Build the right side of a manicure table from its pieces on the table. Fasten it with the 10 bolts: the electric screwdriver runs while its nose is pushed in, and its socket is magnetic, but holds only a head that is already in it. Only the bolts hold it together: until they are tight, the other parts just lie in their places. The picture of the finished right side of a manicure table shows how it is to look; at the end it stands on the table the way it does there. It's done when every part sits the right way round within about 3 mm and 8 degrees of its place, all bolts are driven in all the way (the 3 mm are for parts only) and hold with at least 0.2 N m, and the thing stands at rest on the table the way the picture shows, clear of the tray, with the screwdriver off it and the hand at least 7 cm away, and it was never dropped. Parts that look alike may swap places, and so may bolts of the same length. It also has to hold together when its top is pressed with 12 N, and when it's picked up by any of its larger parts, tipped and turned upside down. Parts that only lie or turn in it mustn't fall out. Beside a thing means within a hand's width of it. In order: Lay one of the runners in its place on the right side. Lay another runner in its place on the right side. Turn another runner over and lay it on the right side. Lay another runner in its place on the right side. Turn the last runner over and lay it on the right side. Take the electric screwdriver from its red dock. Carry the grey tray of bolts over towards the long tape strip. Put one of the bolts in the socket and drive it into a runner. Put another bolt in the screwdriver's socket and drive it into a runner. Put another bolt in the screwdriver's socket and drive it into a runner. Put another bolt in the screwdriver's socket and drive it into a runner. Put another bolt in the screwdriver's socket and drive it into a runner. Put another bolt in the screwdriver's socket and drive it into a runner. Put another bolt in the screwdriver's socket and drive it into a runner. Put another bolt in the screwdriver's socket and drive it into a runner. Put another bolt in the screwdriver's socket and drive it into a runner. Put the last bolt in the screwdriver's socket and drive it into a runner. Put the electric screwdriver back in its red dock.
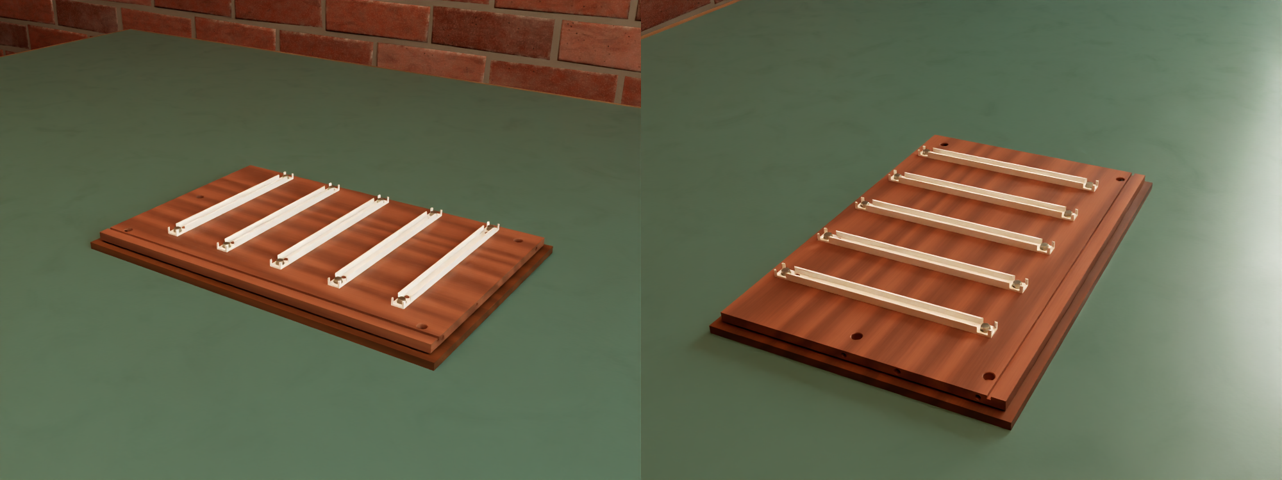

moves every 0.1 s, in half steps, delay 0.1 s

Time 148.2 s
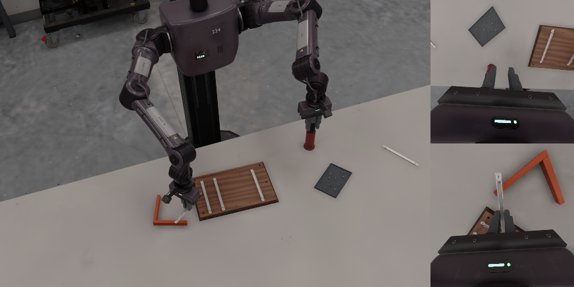C548 R445874507501600500418500558009e406776565 L566825557500600500403500477026e563744632

R509498507500512500500
R517498513500524500500
R526498520500540500500
R534498525500554500500
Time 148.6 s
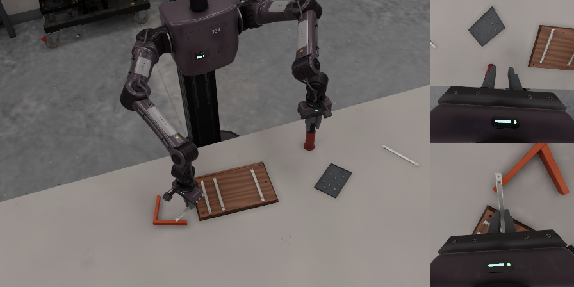C548 R448874509501600500427500569009e406776565 L566825557500600500403500477026e563744632

R540496529500566500500
R545496530500572500500
R547496530500574500500e528508498
R547498532500574500500
